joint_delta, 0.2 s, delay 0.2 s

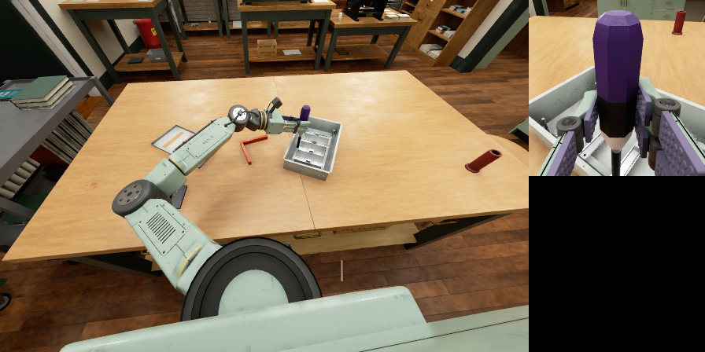R joints -52 75 86 102 -134 -41 -119, 759 -226 906, 12 -96 -26, -99 -12 -1, 30. Torso joints 608. Base. Head -8 54. Camera 228 -10 1328, 58 -8 -81, -14 -99 0

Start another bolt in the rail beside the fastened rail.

R496498500502499497500470 B500500500
